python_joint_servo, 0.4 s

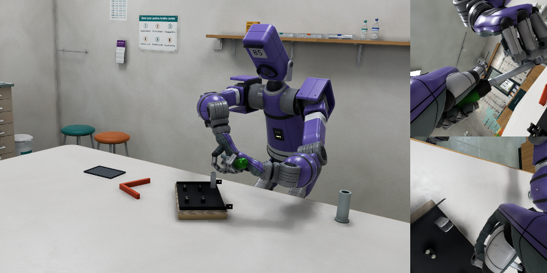R joints 121 -4 -81 45 91 -75 -100, 650 104 869, 59 -3 -81, -62 63 -47, 0, tips 18 41 105, 19 53 107, 6 45 64, -10 43 57. L joints 85 23 -12 46 119 -62 -108, 741 175 904, 67 -58 -46, -6 58 -81, 0, tips 66 -95 79, 21 -31 72, 5 -28 60, -11 -25 53. Torso joints 309. Base. Camera 1763 924 1324, -76 -61 -23, -63 77 4
right.servo_j([2.113, -0.074, -1.411, 0.779, 1.588, -1.307, -1.749])
right.gripper.move(0.000)
right.move_thumb(0.018, 0.041, 0.105)
right.move_index(0.019, 0.053, 0.107)
right.move_middle(0.006, 0.045, 0.064)
right.move_ring(-0.010, 0.043, 0.057)
left.servo_j([1.481, 0.396, -0.211, 0.798, 2.069, -1.077, -1.890])
left.gripper.move(0.000)
left.move_thumb(0.066, -0.095, 0.079)
left.move_index(0.021, -0.031, 0.072)
left.move_middle(0.005, -0.028, 0.060)
left.move_ring(-0.011, -0.025, 0.053)
torso.move(0.309)
base.move(0.000, 0.000, 0.000)

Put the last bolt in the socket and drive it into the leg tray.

right.servo_j([2.107, -0.052, -1.411, 0.817, 1.584, -1.303, -1.733])
right.move_thumb(0.018, 0.045, 0.103)
right.move_index(0.019, 0.049, 0.105)
right.move_middle(0.006, 0.044, 0.068)
right.move_ring(-0.010, 0.041, 0.061)
left.servo_j([1.467, 0.396, -0.213, 0.822, 2.066, -1.064, -1.877])
left.move_thumb(0.065, -0.095, 0.080)
left.move_index(0.022, -0.031, 0.066)
left.move_middle(0.005, -0.032, 0.059)
left.move_ring(-0.011, -0.029, 0.051)
